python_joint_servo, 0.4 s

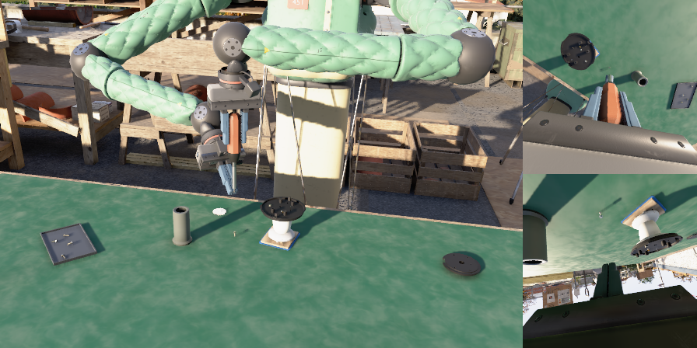R joints 45 53 -75 121 17 -41 -129, 707 -115 126, 66 47 -58, -58 82 1, 0. L joints 78 18 -85 99 78 -93 107, 721 -107 262, 1 1 -100, 45 -89 -1, 29. Torso joints 774. Base. Camera 1753 144 668, -89 -16 -42, -19 98 3
right.servo_j([0.790, 0.920, -1.312, 2.107, 0.294, -0.722, -2.256])
right.gripper.move(0.000)
left.servo_j([1.359, 0.322, -1.479, 1.731, 1.360, -1.629, 1.863])
left.gripper.move(0.029)
torso.move(0.774)
base.move(0.000, 0.000, 0.000)

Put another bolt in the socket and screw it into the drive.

right.servo_j([0.791, 0.920, -1.312, 2.108, 0.297, -0.724, -2.256])
right.gripper.move(0.012)
left.servo_j([1.356, 0.324, -1.478, 1.733, 1.357, -1.621, 1.859])
left.gripper.move(0.000)
